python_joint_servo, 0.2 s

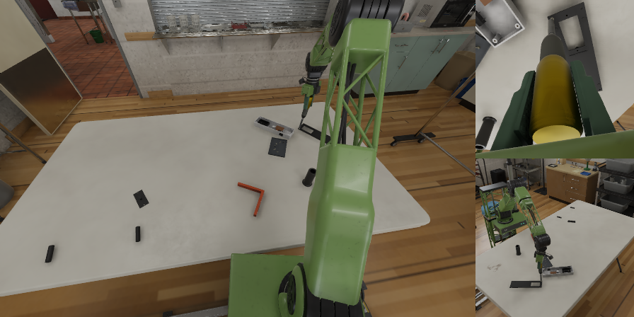R joints 10 46 81 -7 58 -48, 949 -177 173, -10 -9 -99, 68 -74 0, 34. Torso joints 587. Base. Head 2 48. Camera 19 197 747, 67 2 -74, 3 -100 0
arm.servo_j([0.167, 0.807, 1.406, -0.130, 1.021, -0.844])
arm.gripper.move(0.034)
torso.move(0.587)
base.move(0.000, 0.000, 0.000)
head.move(0.034, 0.836)

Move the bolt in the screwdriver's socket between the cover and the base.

arm.servo_j([0.165, 0.809, 1.406, -0.139, 1.019, -0.827])
arm.gripper.move(0.000)
